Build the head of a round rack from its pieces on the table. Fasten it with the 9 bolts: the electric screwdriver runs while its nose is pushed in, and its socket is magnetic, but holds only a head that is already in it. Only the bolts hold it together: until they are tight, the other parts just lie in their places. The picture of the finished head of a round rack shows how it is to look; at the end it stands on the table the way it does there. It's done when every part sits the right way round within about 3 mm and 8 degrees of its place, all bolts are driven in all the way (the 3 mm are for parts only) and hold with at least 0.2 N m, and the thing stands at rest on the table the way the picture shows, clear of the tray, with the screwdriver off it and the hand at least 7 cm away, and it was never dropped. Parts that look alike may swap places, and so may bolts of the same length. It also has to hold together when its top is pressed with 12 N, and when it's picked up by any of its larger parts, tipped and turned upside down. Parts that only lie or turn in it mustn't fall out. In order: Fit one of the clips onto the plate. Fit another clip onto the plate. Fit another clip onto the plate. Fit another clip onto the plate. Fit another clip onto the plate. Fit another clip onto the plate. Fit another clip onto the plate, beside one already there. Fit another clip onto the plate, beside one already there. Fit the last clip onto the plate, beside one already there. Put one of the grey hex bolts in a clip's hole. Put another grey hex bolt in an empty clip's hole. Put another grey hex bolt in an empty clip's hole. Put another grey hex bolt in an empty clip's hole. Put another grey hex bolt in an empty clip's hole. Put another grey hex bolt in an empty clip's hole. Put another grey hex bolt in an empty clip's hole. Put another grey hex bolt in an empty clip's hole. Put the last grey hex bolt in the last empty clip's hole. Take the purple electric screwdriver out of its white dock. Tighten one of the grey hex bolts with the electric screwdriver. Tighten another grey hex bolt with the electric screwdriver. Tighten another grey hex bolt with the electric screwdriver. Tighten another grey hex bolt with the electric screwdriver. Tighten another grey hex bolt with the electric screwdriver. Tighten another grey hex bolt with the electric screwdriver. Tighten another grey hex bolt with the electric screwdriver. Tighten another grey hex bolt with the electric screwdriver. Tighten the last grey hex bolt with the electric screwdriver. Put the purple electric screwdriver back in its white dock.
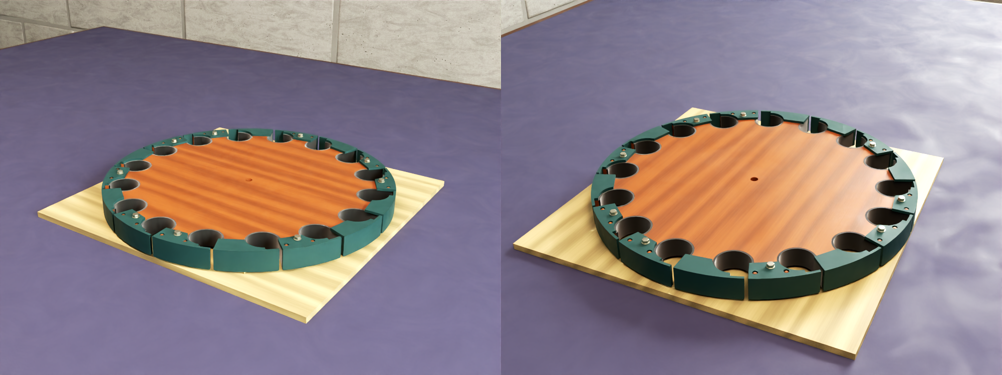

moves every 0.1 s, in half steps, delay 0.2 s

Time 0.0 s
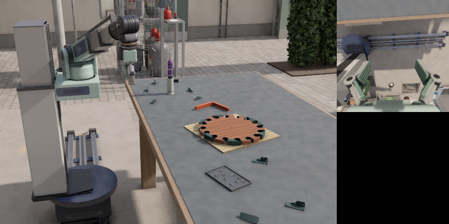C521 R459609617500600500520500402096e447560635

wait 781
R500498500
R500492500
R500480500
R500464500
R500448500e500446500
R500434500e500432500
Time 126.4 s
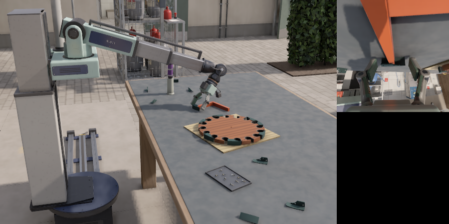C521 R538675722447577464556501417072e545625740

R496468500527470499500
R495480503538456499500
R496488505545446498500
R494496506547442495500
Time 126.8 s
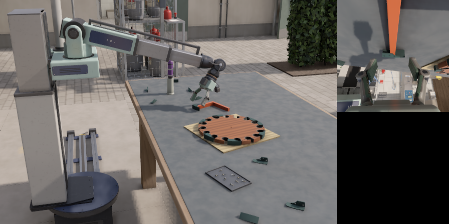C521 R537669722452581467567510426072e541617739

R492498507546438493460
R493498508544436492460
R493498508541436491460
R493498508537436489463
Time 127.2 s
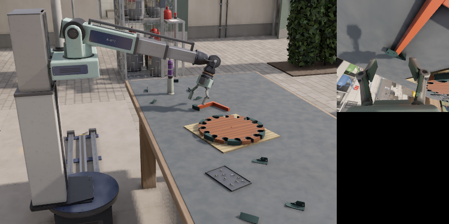C521 R536669723464590476588524458065e533612736

R493498508536436487500
R492498507533434486500
R492500507533434484500
R494502506529432482500
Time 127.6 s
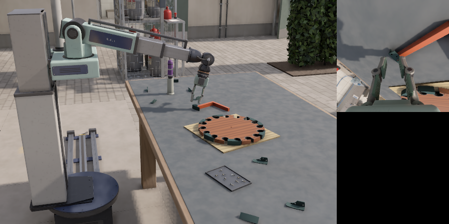C521 R535668724478596485597522498029e524609733

R494502506526432481500
R493504504522434481500
R493506504517444481500
R495514503513458486500
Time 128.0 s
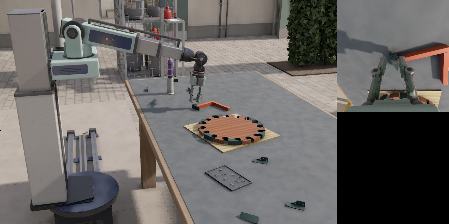C521 R534669724492599494592510538029e515607729

R496518502509474491500
hold
R500508500
hold
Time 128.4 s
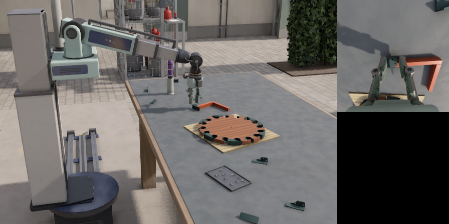C521 R533671725499600499584502555029e510609727

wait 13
R498504501
R498508501502500499500
R498508501
R500508500
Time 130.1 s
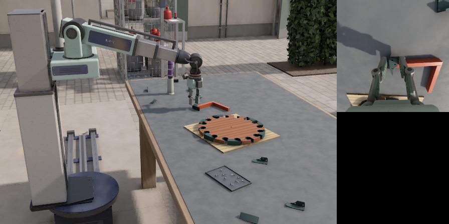C521 R533672725499600499583501555029e510609727

hold
R500502500500500500489
hold
hold
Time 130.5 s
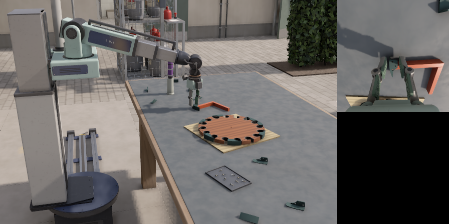C521 R533673725499600500583501555029e510610726

hold
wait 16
R500498500
R495480496500502500500
R493460488500508500500
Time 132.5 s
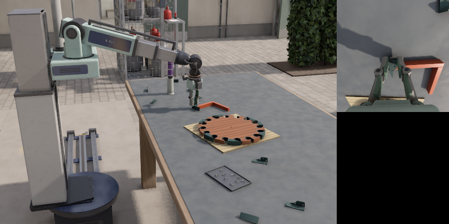C521 R533673725499600500583501555020e510610726

R504446477500526500500
R518446467500548500500
R537454459498566501500
R550462454498578501500
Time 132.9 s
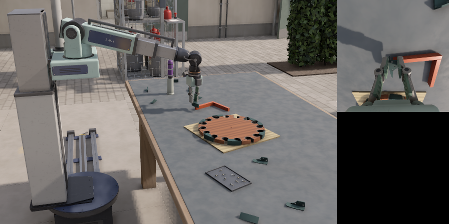C521 R533666722499600500589501545020e510604724

R557468450498582501500
R561474448497586499500
R563478449497586499500
R566482450497586499500
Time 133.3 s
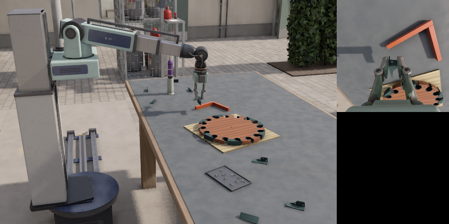C521 R542660714499600500600501501020e519599717

R567486447499584498500
R567490447499584498500
R567494447499584498500
R567496447499586498500
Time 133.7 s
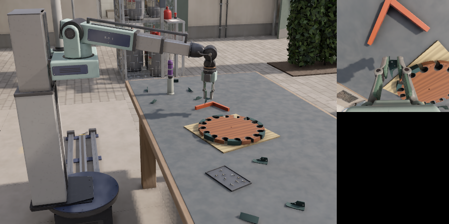C521 R552657706499600499589500454020e529597710

R569500446497586499500
R567502447497586499500
R566506446499584498500
R561510446499584498500
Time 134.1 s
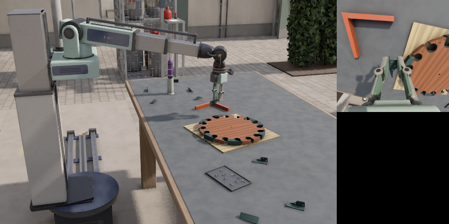C521 R564657698499600499556499417020e540597703

R560514447499584498500
R558522448499584498500
R551536452499576498500
R538548456499562498500
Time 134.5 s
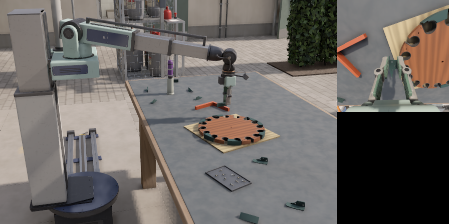C521 R574659689499600498512499401020e551599695

R522556470500540500500
R510554481
R501538490
hold
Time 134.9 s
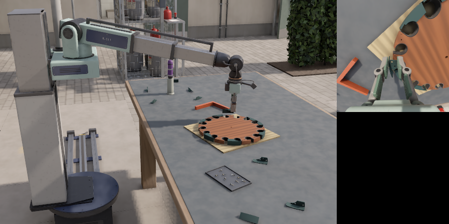C521 R580668684499600499483498401020e556607689

hold
hold
hold
hold
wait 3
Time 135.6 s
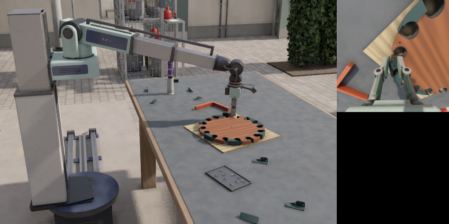C521 R580670683499600499483498401020e556609689

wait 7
R502502499
R503504496
R504506495
R503506496
R501506497
R499508498
hold
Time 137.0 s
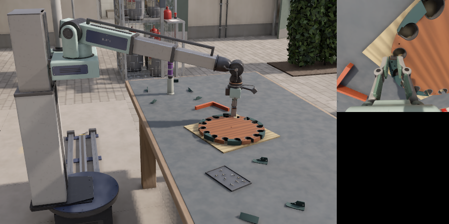C521 R580671683499600499483498401020e556610688

R500504500500500500505
R500502500500500500504
hold
hold
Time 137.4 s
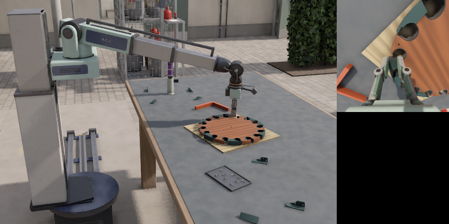C521 R580671682499600499483498401022e556610688

hold
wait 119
R499494503
R497474504
R490456519498502501500
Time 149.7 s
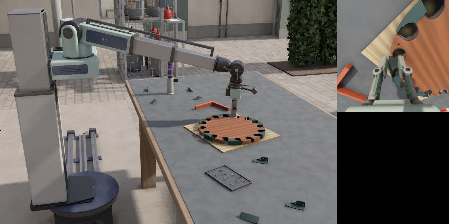C521 R580671682499600498483498401024e556610688

R478446547496508500500
R466450576490516499540
R458458598487524498540
R451468611486530499540
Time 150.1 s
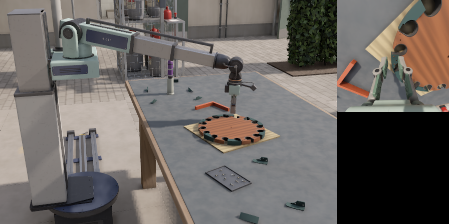C521 R578665687499600497481497402024e553603695

R450474616483532498540
R449478619483532498512
R447480623484532495500
R446484626484532495500
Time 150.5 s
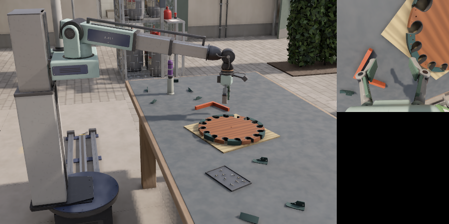C521 R570659704499599488465489407072e545599716

R447488627484532495500
R448492626484530495500
R452492624485530494500
R454492623485528494500
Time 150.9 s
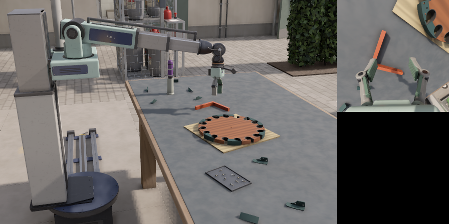C521 R562657725499598479448481417072e536598739

R452494624484528493500
R451496627484528493500
R447498627486528492500
R446498626485528490500
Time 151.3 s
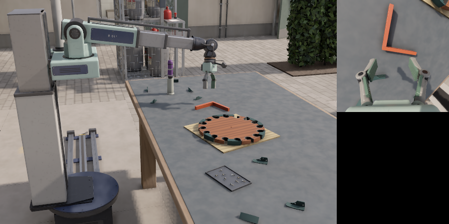C521 R554656745498595470435477428072e529598761

R446500626485528490500
R447500625485528490500
R448500626485528490500
R450500625484528488500
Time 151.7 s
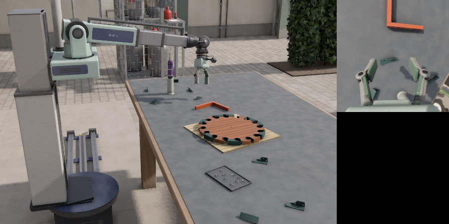C521 R546655766498593462423475442072e522599782

R447502625484528488500
R447504625484526488500
R448506626486526487500
R449506628485526485500
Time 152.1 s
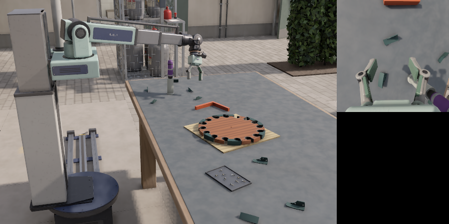C521 R537655787498589454413476457072e515601804

R450506625485526485500
R449508624485526485500
R449512624484526484500
R447516623484526484500
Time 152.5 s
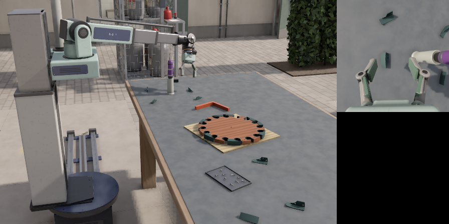C521 R529656807498585447406481473072e509604827

R446520621483526482500
R446522621483526482500
R447526623483526482500
R450530621483524482500
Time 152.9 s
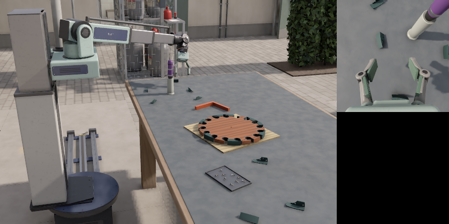C521 R521659828498579439401489489072e502610849

R455536609487520484500
R465542585491514487500
R478550555
R490544528
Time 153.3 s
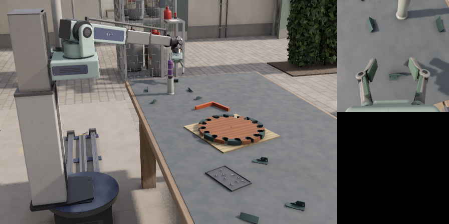C521 R513664847497574432400498502072e497618869

R497530511500502500500
hold
hold
hold
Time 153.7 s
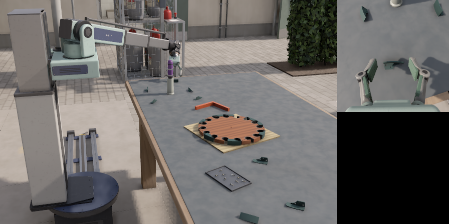C521 R511670852497573431400501505072e496623873

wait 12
R500508496
R500520491500498500500
R500528491
R499532494
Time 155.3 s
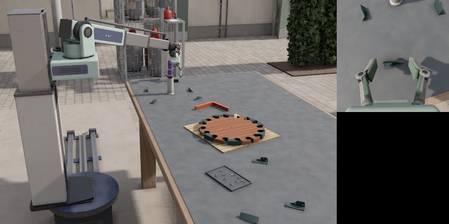C521 R511671851497573431400501505072e496624872

R499526498
R500518500500500500481
R500510500
hold
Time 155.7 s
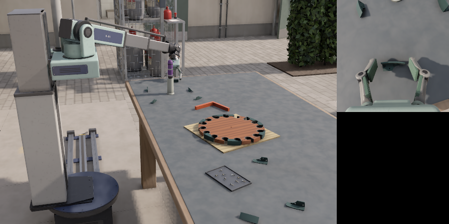C521 R511676850498573431400501504072e496628872

hold
R500502500
hold
R500502500500500500496
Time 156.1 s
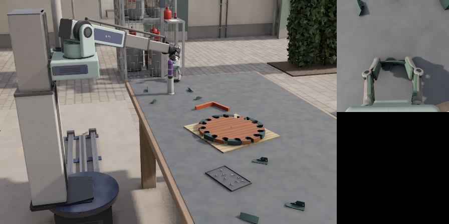C521 R511677851497573431400500504056e496629872

hold
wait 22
R502490499
R503470496501500502500
R509450479505498504500
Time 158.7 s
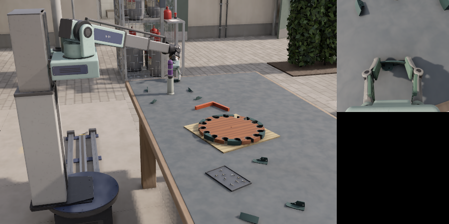C521 R511676851497573431400500504056e496629872

R520440453511498508500
R532444425520496512500
R544454405529494516500
R549462398533490518500
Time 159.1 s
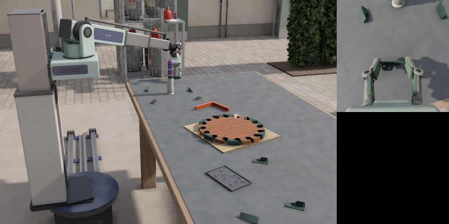C521 R513668845495576435400496503056e499619864

R552468396536490519500
R555474397535490517500
R559478395536490517500
R560482389535490515500
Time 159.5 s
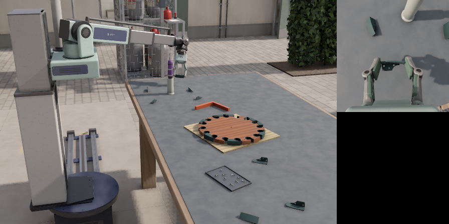C521 R522662828489586451401486496056e508609840

R560486380535488515500
R559486379535488515500
R558488381535488513500
R558490386535490513500
